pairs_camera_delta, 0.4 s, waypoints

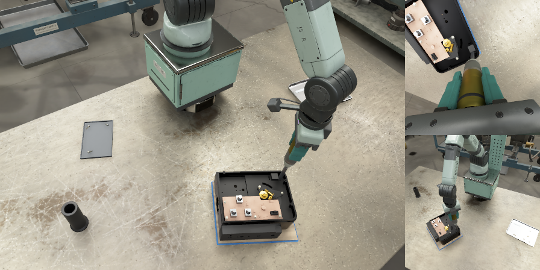R 235 36 763, -5 58 82, 18 -80 58, 33. Camera 829, 8 -60 -80

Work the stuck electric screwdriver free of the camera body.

position x=+0 y=+2 z=+2 rotation rx=-0.3 ry=+0.3 rz=-0.3 grip=-10
